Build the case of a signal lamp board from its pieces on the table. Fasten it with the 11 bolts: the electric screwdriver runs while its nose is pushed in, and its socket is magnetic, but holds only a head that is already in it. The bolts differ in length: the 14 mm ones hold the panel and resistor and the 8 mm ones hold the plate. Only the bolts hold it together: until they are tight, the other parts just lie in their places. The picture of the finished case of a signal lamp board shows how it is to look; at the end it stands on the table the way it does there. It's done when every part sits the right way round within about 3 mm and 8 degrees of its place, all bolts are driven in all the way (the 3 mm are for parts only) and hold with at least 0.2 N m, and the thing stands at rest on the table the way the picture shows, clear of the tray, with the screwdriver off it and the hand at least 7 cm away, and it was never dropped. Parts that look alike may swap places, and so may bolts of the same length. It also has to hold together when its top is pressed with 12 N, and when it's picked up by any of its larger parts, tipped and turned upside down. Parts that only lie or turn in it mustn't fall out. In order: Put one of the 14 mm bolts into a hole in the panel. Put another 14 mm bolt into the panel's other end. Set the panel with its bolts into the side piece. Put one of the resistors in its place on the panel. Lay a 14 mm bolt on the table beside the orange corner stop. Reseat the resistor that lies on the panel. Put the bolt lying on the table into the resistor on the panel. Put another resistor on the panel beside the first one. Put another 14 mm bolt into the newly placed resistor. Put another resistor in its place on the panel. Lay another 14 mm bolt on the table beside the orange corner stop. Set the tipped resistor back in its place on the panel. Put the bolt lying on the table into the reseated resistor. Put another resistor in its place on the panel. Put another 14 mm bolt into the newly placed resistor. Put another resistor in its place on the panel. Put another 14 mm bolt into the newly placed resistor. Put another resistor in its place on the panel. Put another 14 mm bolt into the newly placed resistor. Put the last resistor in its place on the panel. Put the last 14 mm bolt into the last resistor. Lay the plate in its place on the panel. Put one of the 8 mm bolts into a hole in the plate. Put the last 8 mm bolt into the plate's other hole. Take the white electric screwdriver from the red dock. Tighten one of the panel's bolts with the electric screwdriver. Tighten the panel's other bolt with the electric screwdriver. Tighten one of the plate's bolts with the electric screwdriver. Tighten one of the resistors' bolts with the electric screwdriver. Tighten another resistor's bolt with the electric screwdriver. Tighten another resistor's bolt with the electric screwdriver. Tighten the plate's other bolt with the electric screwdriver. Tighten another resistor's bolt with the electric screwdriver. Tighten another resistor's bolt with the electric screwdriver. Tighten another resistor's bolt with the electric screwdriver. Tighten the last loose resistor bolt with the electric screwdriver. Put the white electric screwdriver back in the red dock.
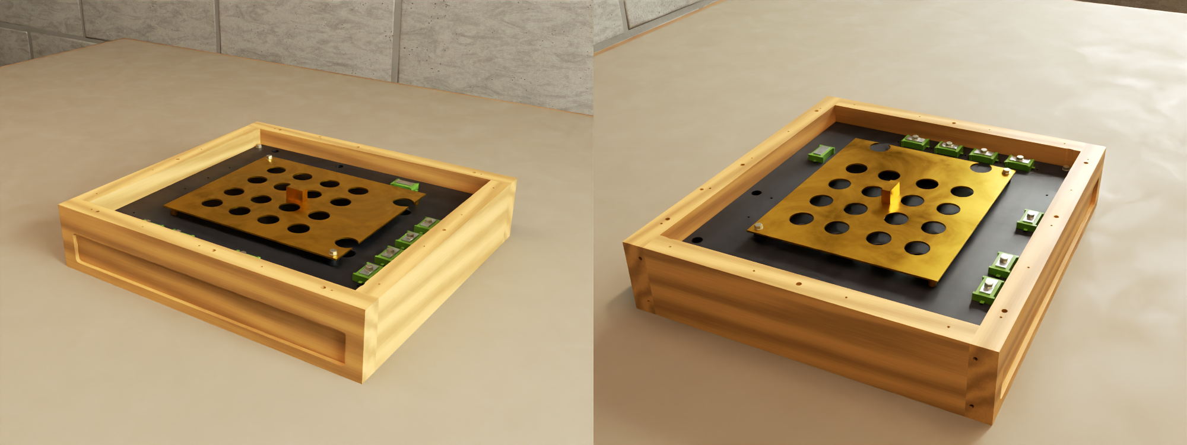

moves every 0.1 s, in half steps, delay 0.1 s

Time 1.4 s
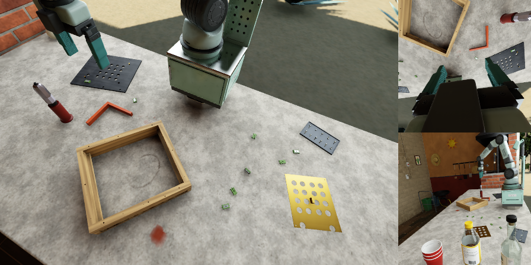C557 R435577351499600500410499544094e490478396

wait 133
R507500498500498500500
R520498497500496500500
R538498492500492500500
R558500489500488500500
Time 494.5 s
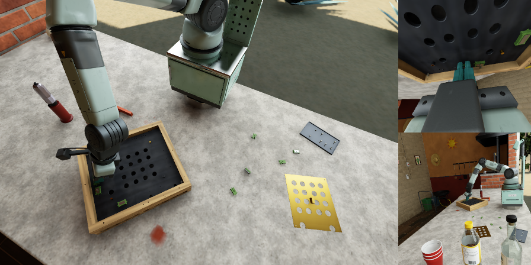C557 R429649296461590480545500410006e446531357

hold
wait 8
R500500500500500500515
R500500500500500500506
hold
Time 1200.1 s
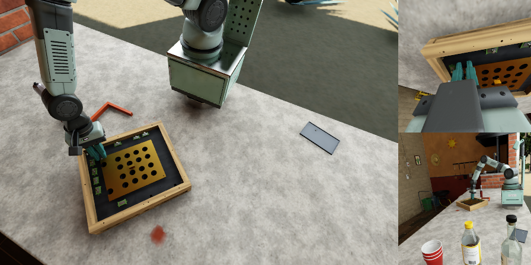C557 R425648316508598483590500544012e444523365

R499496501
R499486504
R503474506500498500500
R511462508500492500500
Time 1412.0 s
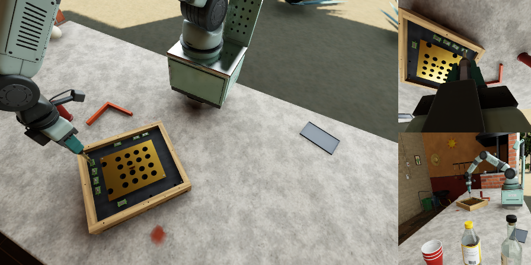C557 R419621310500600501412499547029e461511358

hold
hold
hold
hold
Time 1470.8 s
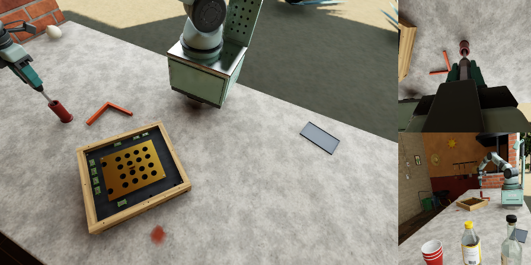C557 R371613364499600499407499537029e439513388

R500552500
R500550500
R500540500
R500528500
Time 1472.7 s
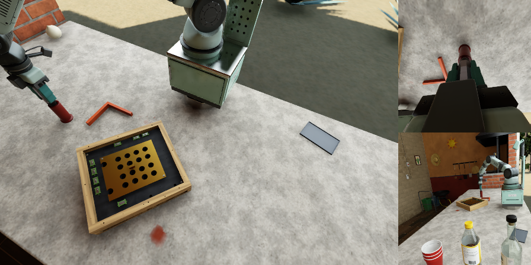C557 R371631364499600499407499537029e433523386

R500504500
R500504500
R499506499
R499506499
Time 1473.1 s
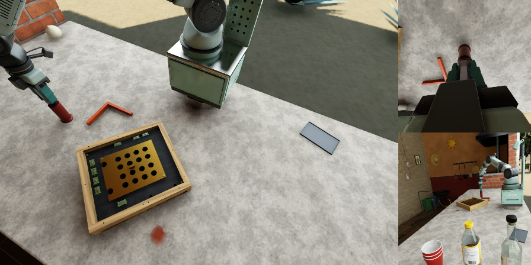C557 R371632365499600500407499537029e433524386

R500498500
hold
hold
R499498499
hold
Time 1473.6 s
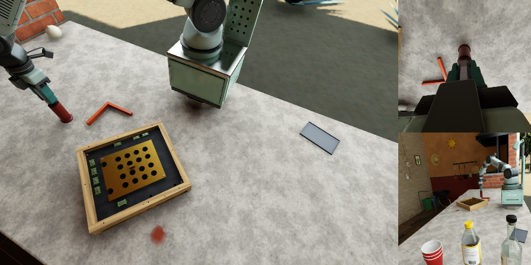C557 R371632365499600499407499537029e433524387

hold
hold
R500500497500500500521
hold
hold
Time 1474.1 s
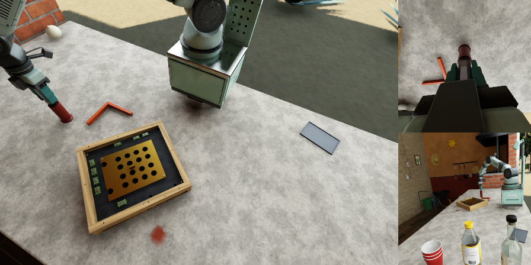C557 R371632364499600500407499537040e433524386

hold
R500498500
R500490500
R500478500
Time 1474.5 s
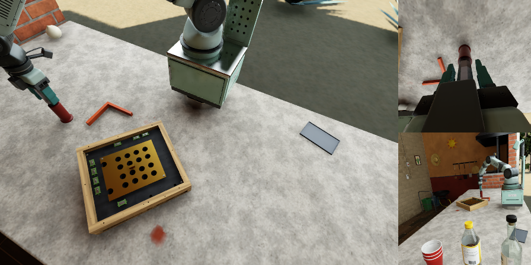C557 R371632364499600500407499537050e433524386

R501466501
R499456501
R499448501
R500442500
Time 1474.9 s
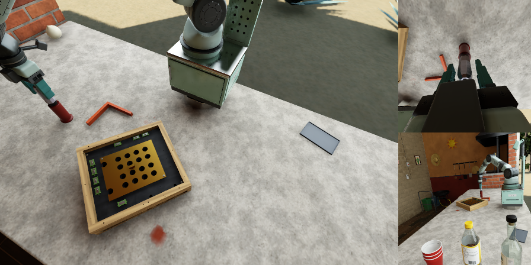C557 R371624364499600500407499537050e435520387

R500442500
R499444501
R499458501
R500472500
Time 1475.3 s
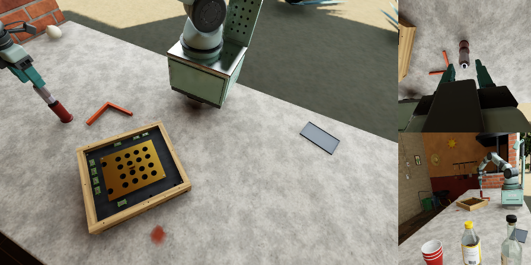C557 R371611365499600500407499537050e438514388

R501486499
R501494499
R500498500
hold
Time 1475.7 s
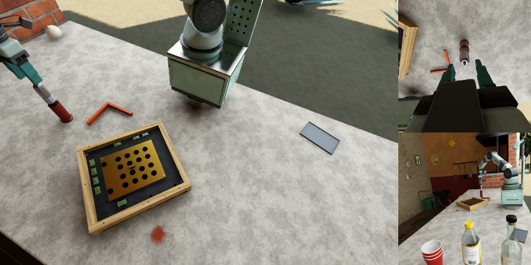C557 R371608364499600500407499537050e440512389

hold
hold
hold
hold
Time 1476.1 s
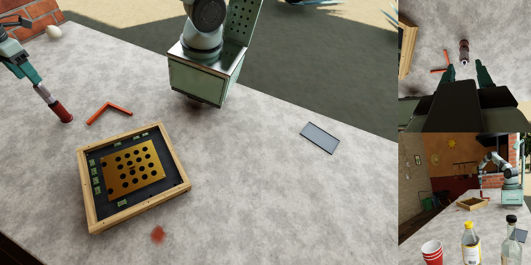C557 R371608364499600500407499537050e440512389

hold
hold
hold
hold
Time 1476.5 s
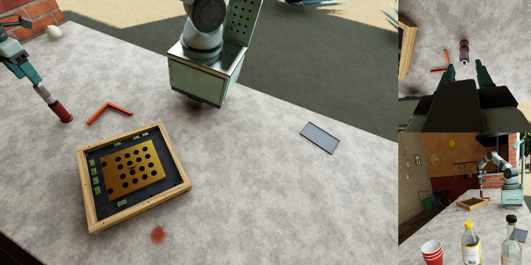C557 R371608364499600500407499537050e440512389

done
